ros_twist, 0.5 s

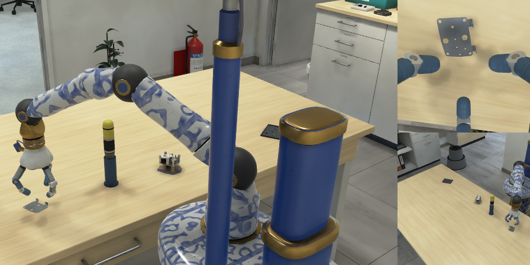R 539 328 66, -2 -1 -100, -27 -96 2, 61, tips 0 -37 140, 34 19 140, -34 19 140. Base. Camera -746 758 884, 71 -56 -43, -61 -79 3

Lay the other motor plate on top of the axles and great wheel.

twist: {linear: {x: 0.029, y: 0.029, z: -0.004}, angular: {x: 0.01, y: -0.01, z: 0.01}}
gripper: {position: 0.062}
thumb: {thumb_x: 0.000, thumb_y: -0.002, thumb_z: 0.002}
index: {index_x: 0.000, index_y: 0.000, index_z: 0.000}
middle: {middle_x: 0.000, middle_y: 0.000, middle_z: 0.000}
cmd_vel: {linear: {x: 0.000, y: 0.000}, angular: {z: 0.000}}
